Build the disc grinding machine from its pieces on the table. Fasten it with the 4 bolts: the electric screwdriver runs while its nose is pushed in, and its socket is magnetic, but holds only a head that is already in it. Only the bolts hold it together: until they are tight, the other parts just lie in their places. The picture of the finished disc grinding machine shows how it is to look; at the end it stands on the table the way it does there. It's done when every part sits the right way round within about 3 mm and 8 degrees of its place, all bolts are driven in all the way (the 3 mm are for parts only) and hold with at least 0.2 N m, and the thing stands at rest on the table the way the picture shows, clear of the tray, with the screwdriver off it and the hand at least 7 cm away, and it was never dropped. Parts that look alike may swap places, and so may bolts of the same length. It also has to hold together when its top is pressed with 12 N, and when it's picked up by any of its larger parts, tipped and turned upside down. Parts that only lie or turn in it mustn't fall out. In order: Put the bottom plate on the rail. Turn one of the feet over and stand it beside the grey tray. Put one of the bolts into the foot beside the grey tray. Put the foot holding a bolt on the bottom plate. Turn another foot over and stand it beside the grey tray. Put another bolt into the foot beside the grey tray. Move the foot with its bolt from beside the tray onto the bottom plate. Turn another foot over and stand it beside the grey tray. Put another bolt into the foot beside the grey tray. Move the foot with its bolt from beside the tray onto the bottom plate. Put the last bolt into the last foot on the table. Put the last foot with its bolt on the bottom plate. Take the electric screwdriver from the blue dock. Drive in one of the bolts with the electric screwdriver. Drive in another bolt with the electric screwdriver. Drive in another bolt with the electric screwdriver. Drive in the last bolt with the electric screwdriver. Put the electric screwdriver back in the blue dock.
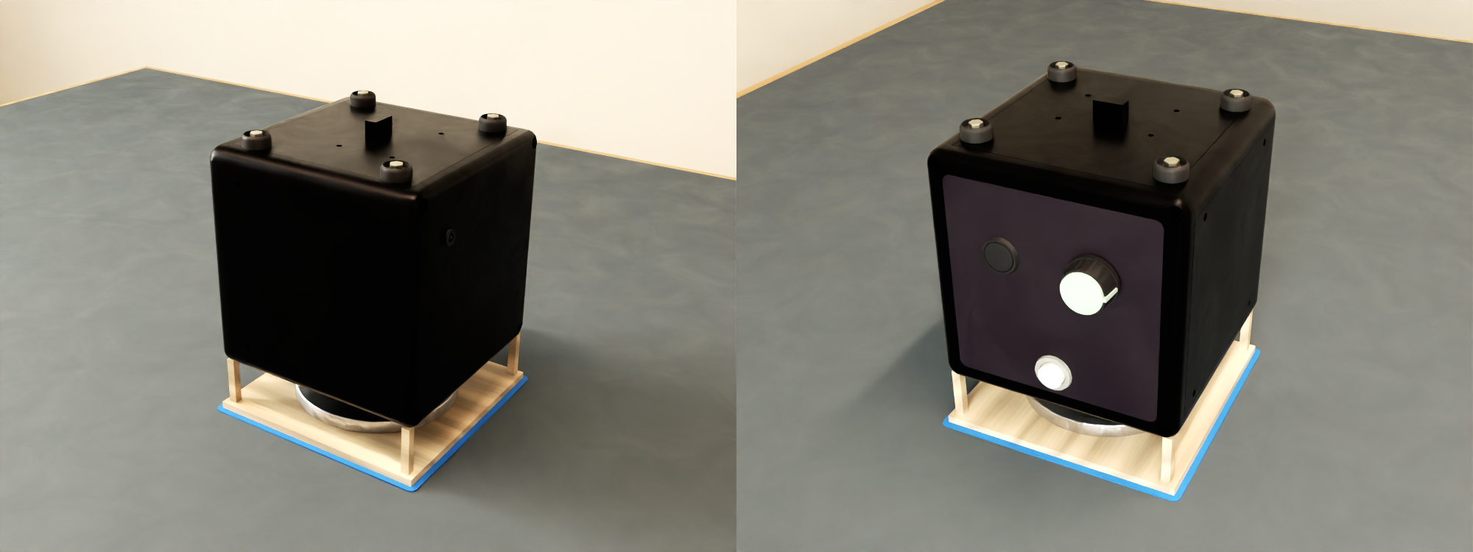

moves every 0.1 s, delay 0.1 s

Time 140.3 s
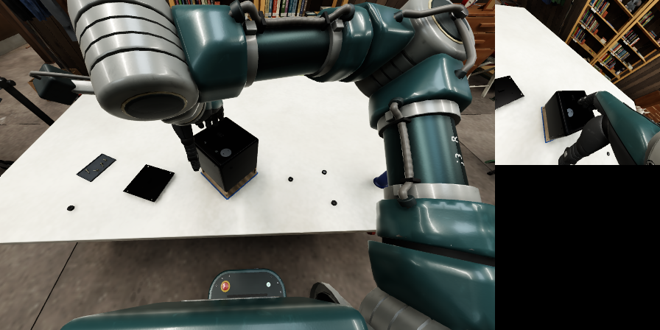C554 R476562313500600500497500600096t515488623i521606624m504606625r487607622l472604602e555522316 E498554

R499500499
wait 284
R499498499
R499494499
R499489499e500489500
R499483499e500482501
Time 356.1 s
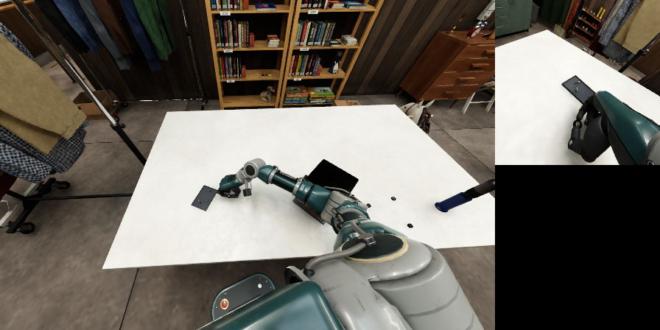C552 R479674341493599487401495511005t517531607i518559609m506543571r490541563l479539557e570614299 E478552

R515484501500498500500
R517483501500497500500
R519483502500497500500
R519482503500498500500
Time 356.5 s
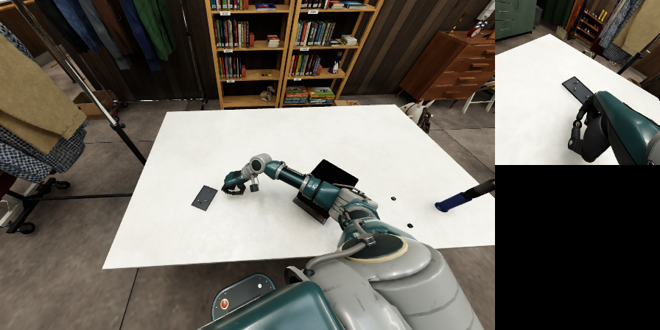C552 R486667342493599487400495508005t517531607i518559609m506543571r490541563l479539557e575611299 E478552

R519483502500498499500
R519483502500497500500
R520483502500497500500
R520484502500497500500
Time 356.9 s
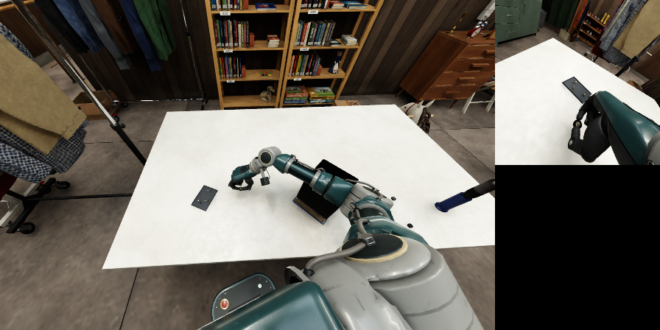C552 R494660344494599487400494504005t517531607i518559609m506543571r490541563l479539557e582606299 E478552

R520484502
R519484501500498500500
R519483501500497500500
R519483501499497499500
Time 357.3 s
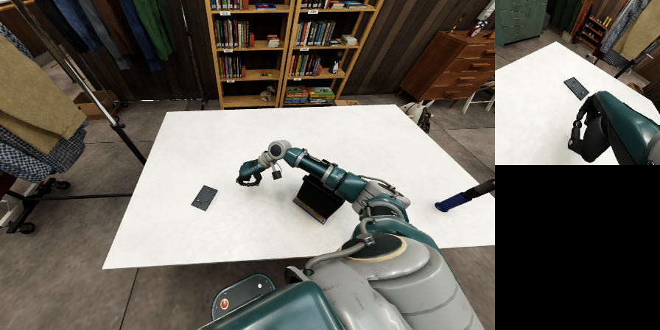C552 R503653345494599487400494501005t517531607i518559609m506543571r490541563l479539557e588601299 E478552

R519484502499497499500
R519484502500497500500
R519484501
R519483501500498500500
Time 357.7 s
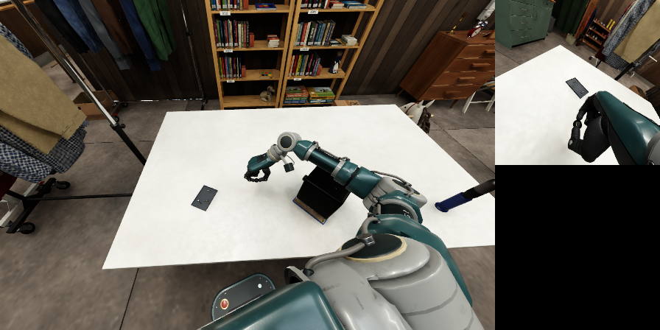C552 R511647346495599486400495497005t517531607i518559609m506543571r490541563l479539557e593596298 E478552

R520483502500497500500
R520484503500497500500
R520484502500498500500
R521484502500498499500
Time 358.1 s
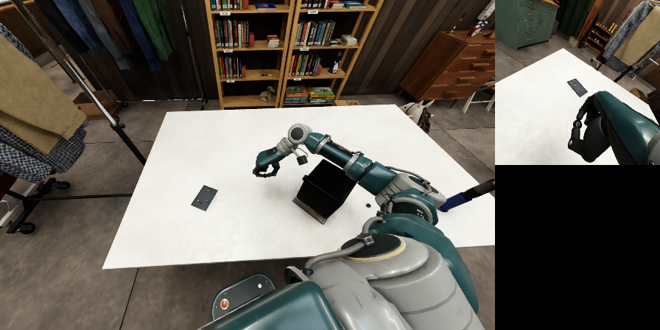C552 R520640347495599486400494493005t517531607i518559609m506543571r490541563l479539557e598591297 E478552

R521485502500497499500
R521486502500497500500
R521486502500497500500
R521486501500497500500
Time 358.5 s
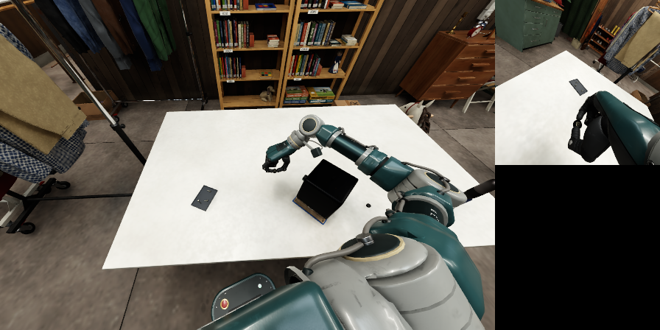C552 R529634349496599486401495489005t517531607i518559609m506543571r490541563l479539557e602585296 E478552

R522486502
R522487502499498500500
R522488502499497499500
R523489503500497499500
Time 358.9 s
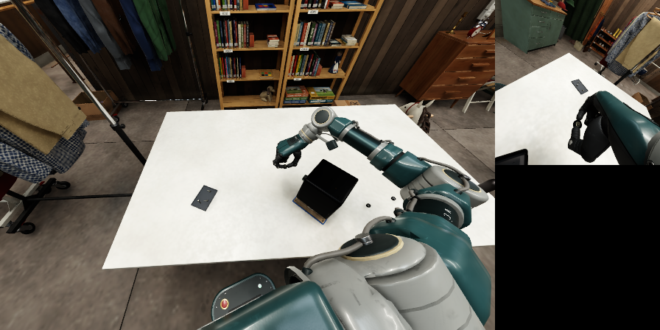C552 R538628350496599485401494486005t517531607i518559609m506543571r490541563l479539557e605580295 E478552

R523490502500497500500
R524491502500497500500e506487498
R524493502500497500500
R524494503
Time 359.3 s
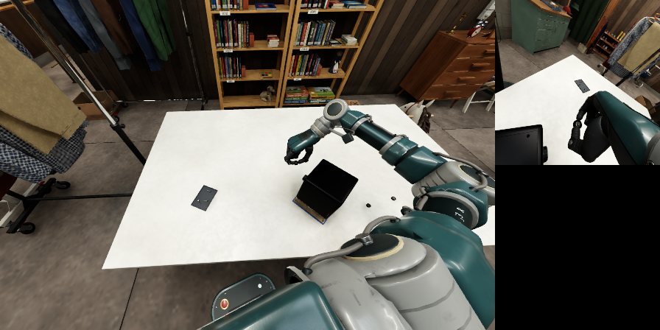C552 R549624352497599485402495482005t517531607i518559609m506543571r490541563l479539557e607575294 E478552

R524497502500498499500
R524498501500497499500
R525498501500497500500
R526498502500497500500
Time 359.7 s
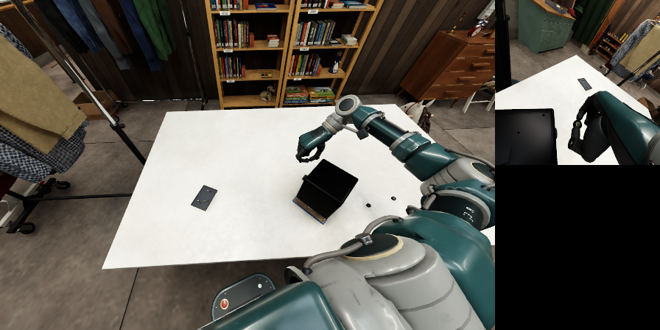C552 R559623353498599485403495478005t517531607i518559609m506543571r490541563l479539557e609571293 E478552

R525499503
R524500503500498500500
R525500502500497499500
R525500502500497499500
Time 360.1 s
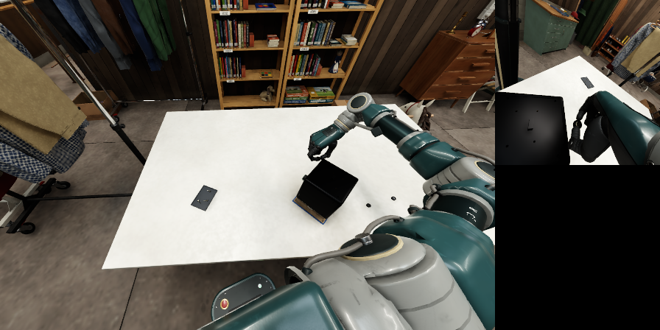C552 R570623355498599485403494475005t517531607i518559609m506543571r490541563l479539557e609570292 E478552

R523502502500497499500
R521505501500497500500
R515507500500497500500
R507509499
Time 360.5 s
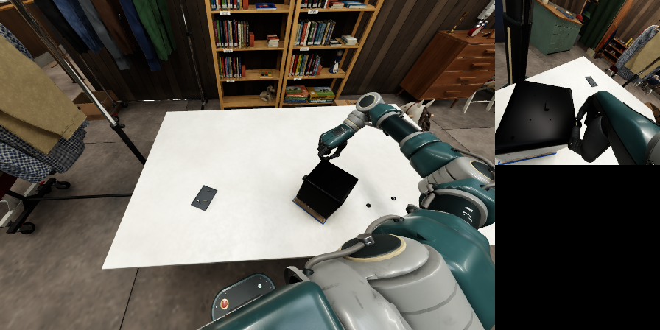C552 R579624356499599485404494471005t517531607i518559608m506543571r490541563l479539557e608571293 E478552

R501507499
hold
R499499498
hold
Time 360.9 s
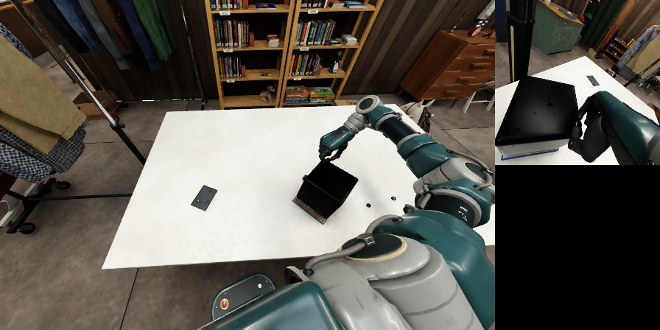C552 R581627356499599485405494470005t517531607i518559608m506543571r490541563l479539557e607573294 E478552

hold
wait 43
R500500498
R501501497
R501502496
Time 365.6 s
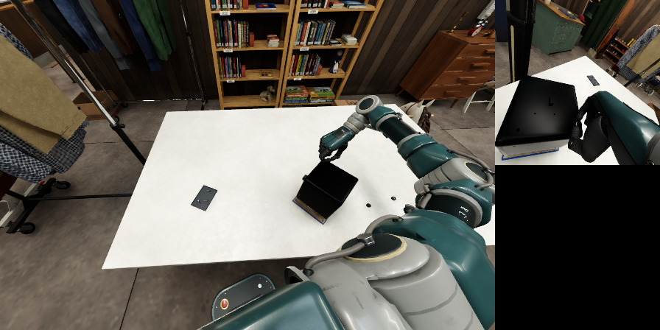C552 R581627356499599485405495470005t517531607i518559608m506543571r490541563l479539557e607573294 E478552

R500501497
R499502499
R498505499
R498506499
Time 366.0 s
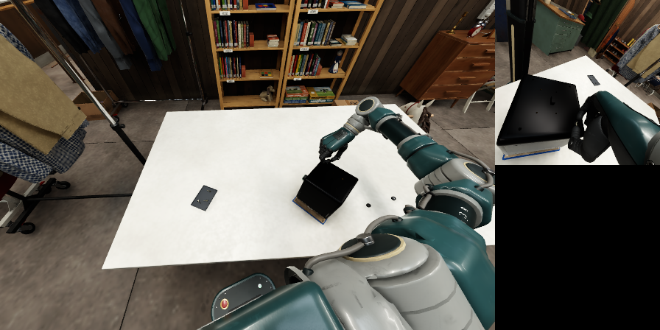C552 R581628356499599485405495470005t517531607i518559608m506543571r490541563l479539557e608573294 E478552

R499506499
R499504500
hold
hold
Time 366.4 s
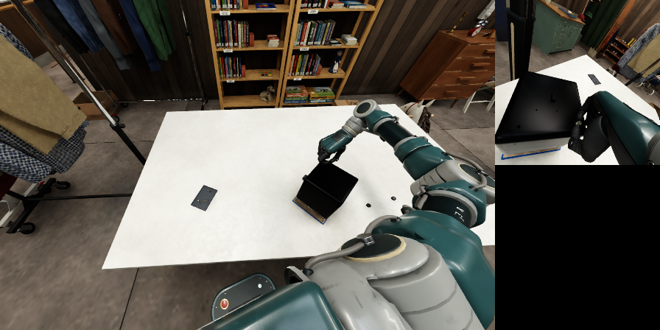C552 R581631356499599485405495470005t518531607i518559608m506543571r490541563l479539557e607575294 E478552

R499499499
hold
R500499498
Rt499501499
